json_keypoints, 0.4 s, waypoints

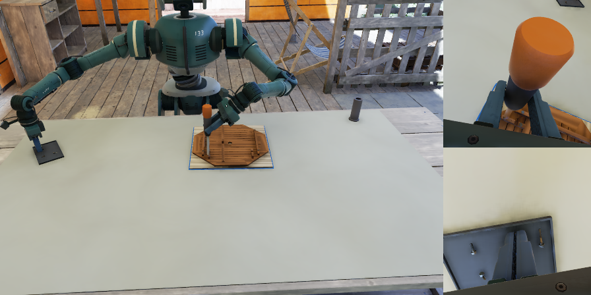R 396 -624 15, 0 0 -100, -83 -56 0, 2. L 512 85 154, 13 -79 -59, -98 -17 1, 29. Base. Camera 1610 95 793, -83 3 -55, 5 100 -1
{"right": {"points": [396.0, -623.3, 135.4, 405.1, -617.7, 15.4, 387.1, -629.8, 15.4]}, "left": {"points": [496.3, 180.0, 225.7, 488.2, 80.6, 154.6, 536.5, 89.1, 154.1]}, "base": [0.0, 0.0, 0.000]}

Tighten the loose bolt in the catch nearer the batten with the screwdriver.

{"right": {"points": [396.5, -623.2, 135.0, 404.9, -618.1, 15.0, 388.3, -629.3, 15.0]}, "left": {"points": [496.9, 179.7, 220.7, 503.5, 83.5, 148.5, 523.3, 87.0, 148.4]}}
